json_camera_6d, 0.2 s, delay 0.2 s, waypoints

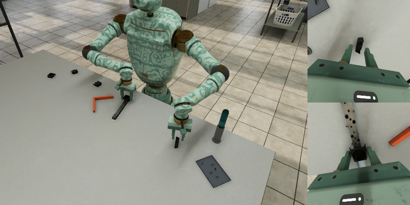R -174 -29 1351, -6 76 65, -95 -25 20, 49. L 123 176 1060, -2 77 63, -98 -14 14, 36. Base. Camera 866, 3 -77 -63
{"right": {"position": [-0.174, -0.029, 1.351], "rotation": [-0.317, 0.598, -0.736, -0.946, -0.252, 0.202], "gripper": 0.049}, "left": {"position": [0.123, 0.176, 1.060], "rotation": [-0.196, 0.618, -0.762, -0.980, -0.143, 0.137], "gripper": 0.036}, "base": [0.000, 0.000, 0.000]}

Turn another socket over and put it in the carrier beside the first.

{"right": {"position": [-0.174, -0.034, 1.347], "rotation": [-0.312, 0.601, -0.736, -0.948, -0.250, 0.198], "gripper": 0.062}, "left": {"position": [0.123, 0.176, 1.060], "rotation": [-0.198, 0.616, -0.763, -0.980, -0.143, 0.139], "gripper": 0.036}, "base": [0.000, 0.000, 0.000]}
